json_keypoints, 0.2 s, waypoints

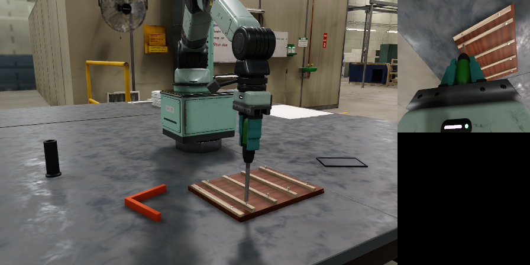R 585 -197 178, 0 0 -100, -98 21 0, 29. Camera 1164 -663 371, -85 48 -22, 50 87 0
{"arm": {"points": [585.1, -196.8, 298.4, 608.8, -202.4, 178.3, 560.7, -192.2, 178.4]}}

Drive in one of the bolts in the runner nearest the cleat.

{"arm": {"points": [585.1, -196.8, 294.1, 594.9, -199.3, 174.1, 575.0, -195.3, 174.2]}}
